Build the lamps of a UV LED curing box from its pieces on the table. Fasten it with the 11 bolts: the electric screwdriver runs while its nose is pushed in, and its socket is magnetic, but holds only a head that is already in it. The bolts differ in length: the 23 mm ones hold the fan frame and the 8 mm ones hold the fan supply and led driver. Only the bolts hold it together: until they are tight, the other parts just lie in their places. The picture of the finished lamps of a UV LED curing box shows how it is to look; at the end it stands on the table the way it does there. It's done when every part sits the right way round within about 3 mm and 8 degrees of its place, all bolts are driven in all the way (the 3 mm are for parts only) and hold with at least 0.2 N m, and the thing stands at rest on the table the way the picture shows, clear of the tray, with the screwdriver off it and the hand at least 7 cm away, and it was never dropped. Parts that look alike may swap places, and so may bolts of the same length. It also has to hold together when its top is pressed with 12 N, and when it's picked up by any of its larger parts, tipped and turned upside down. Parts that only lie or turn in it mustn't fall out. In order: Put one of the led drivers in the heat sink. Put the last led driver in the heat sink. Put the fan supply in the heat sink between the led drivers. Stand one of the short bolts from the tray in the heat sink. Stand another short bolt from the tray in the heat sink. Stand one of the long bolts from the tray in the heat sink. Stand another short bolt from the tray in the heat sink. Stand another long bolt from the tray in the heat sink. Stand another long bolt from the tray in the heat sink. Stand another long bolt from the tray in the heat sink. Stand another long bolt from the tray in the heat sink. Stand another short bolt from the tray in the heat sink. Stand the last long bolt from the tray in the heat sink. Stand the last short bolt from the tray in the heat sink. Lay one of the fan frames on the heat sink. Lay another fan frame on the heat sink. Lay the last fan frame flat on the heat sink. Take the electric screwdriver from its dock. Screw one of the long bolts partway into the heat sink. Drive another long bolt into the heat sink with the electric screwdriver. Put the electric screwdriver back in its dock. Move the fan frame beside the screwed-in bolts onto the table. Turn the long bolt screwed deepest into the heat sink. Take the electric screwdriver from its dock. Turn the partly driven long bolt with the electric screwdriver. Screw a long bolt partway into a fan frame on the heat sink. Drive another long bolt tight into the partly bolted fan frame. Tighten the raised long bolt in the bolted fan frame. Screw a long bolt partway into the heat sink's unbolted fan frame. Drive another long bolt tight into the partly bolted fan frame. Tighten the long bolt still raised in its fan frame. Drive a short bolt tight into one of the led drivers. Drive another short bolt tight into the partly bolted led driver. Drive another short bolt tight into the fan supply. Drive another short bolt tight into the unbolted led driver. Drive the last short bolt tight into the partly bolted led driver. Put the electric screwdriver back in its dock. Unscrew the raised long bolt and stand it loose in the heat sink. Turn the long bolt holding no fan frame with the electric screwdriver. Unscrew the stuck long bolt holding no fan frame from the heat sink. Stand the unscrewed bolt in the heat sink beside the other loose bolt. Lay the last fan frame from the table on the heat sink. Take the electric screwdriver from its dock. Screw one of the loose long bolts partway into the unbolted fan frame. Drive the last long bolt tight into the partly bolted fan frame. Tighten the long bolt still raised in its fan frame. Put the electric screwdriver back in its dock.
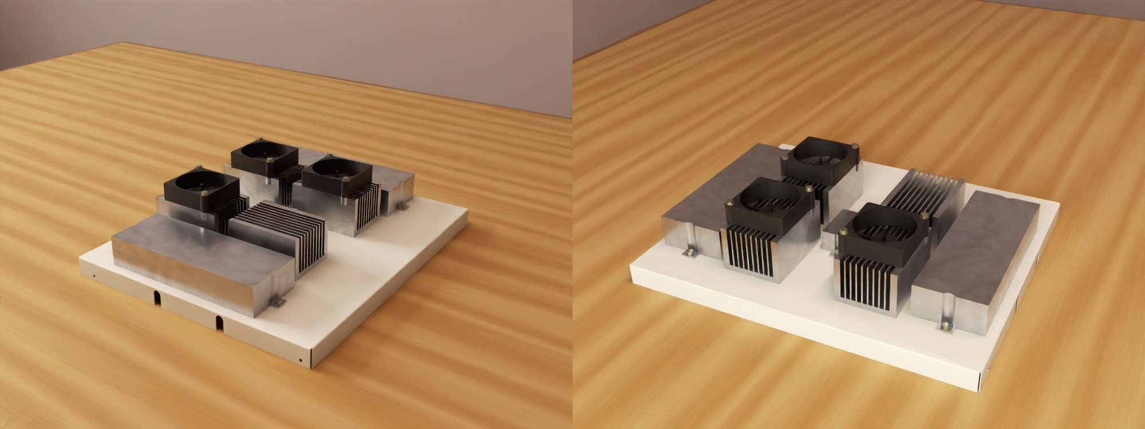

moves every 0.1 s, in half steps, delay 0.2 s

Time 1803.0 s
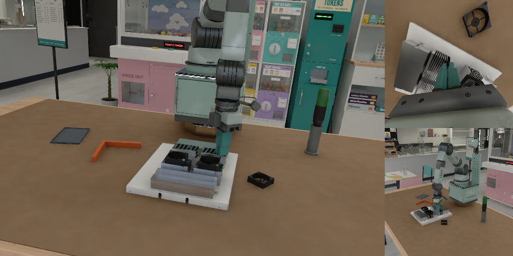C519 R526589457500600500545500411006e527453484

hold
hold
hold
hold
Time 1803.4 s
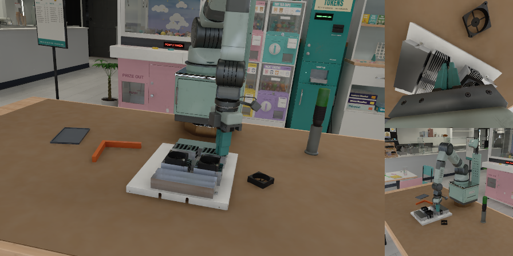C519 R526589457500600500545500411006e527453484

hold
hold
hold
hold
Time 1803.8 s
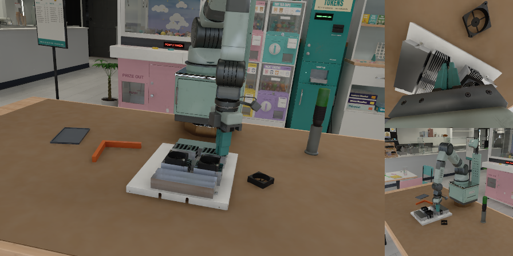C519 R526589457500600500545500411006e527453484

hold
hold
hold
hold
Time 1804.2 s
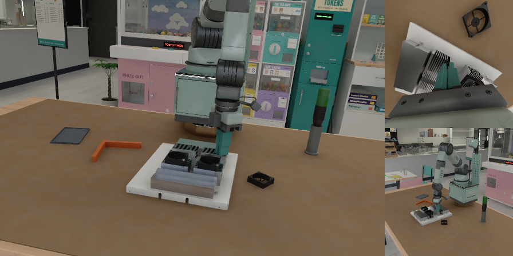C519 R526589457500600500545500411006e527453484

hold
hold
hold
hold
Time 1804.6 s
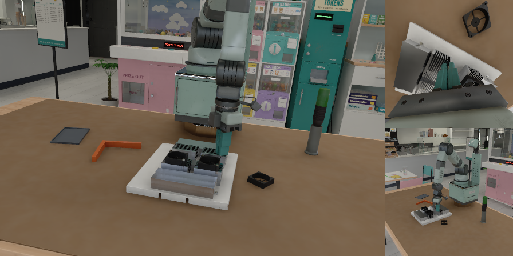C519 R526589457500600500545500411006e527453484

hold
hold
hold
hold
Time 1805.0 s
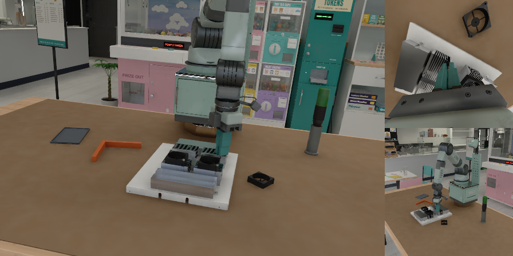C519 R526589457500600500545500411006e527453484

hold
hold
hold
hold
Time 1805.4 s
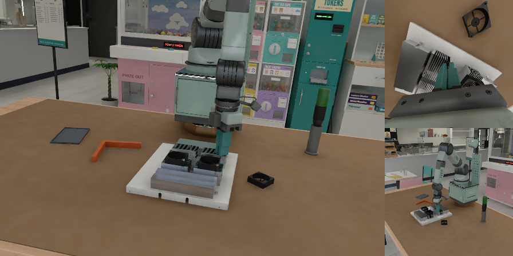C519 R526589457500600500545500411006e527453484

hold
hold
hold
hold
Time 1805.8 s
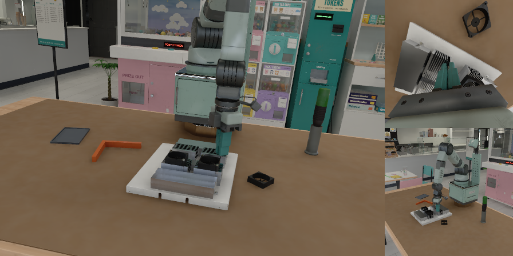C519 R526589457500600500545500411006e527453484

hold
hold
hold
hold
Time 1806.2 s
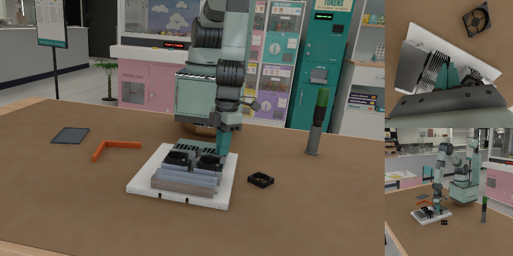C519 R526589457500600500545500411006e528453484

hold
hold
hold
hold
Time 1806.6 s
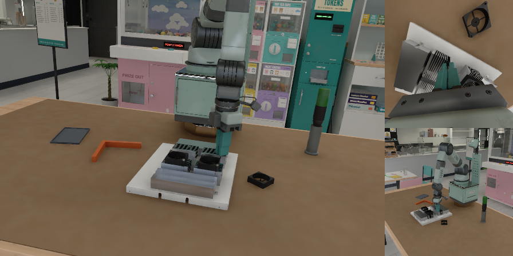C519 R526589457500600500545500411006e528453484

hold
hold
hold
hold
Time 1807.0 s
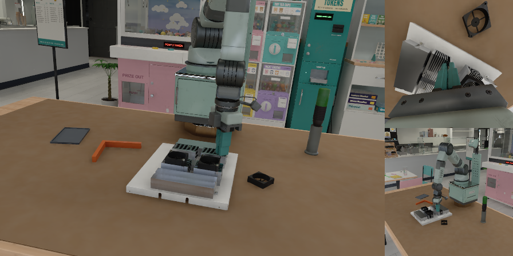C519 R526589457500600500545500411006e527453484

hold
hold
hold
hold
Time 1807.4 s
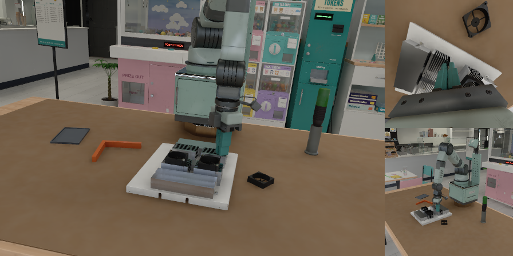C519 R526589457500600500545500411006e527453484

hold
hold
hold
hold
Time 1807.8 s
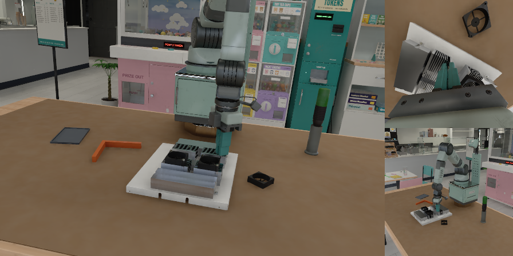C519 R526589457500600500545500411006e527453484

hold
hold
hold
hold
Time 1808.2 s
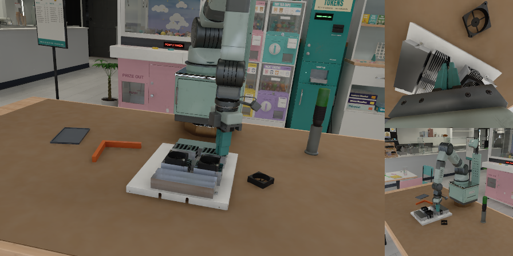C519 R526589457500600500545500411006e527453484

hold
hold
hold
hold
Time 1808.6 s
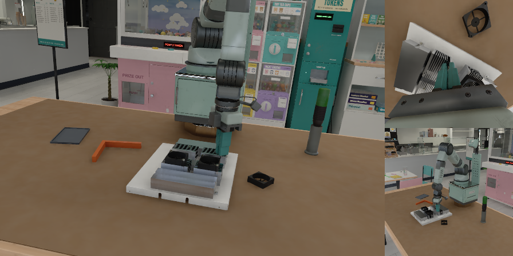C519 R526589457500600500545500411006e528453484

hold
hold
hold
hold
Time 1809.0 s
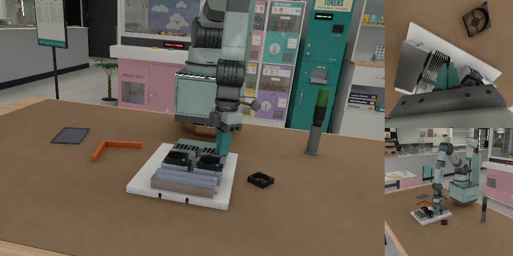C519 R526589457500600500545500411006e528453484

hold
hold
hold
hold
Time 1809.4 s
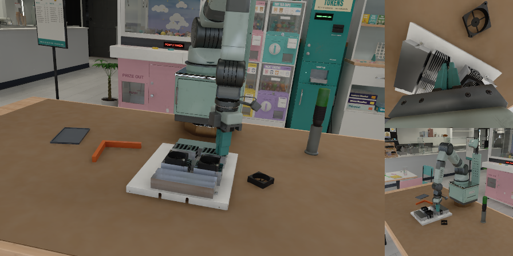C519 R526589457500600500545500411006e528453484

hold
hold
hold
hold
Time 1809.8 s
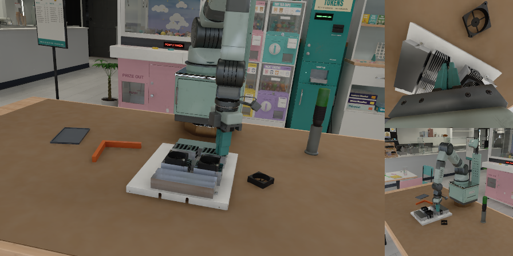C519 R526589457500600500545500411006e527453484

hold
hold
hold
hold
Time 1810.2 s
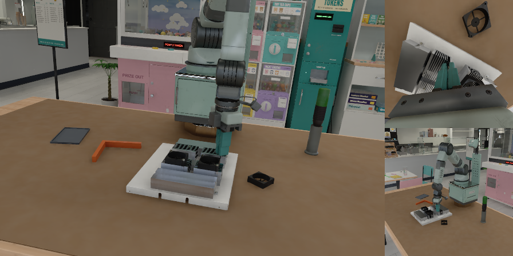C519 R526589457500600500545500411006e528453484

hold
hold
hold
hold
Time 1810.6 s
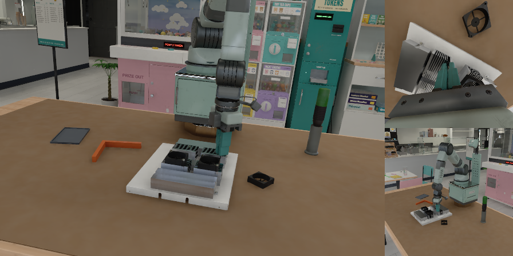C519 R526589457500600500545500411006e528453484

hold
hold
hold
hold
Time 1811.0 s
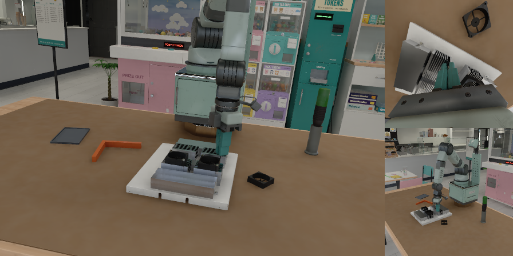C519 R526589457500600500545500411006e528453484

hold
hold
hold
hold
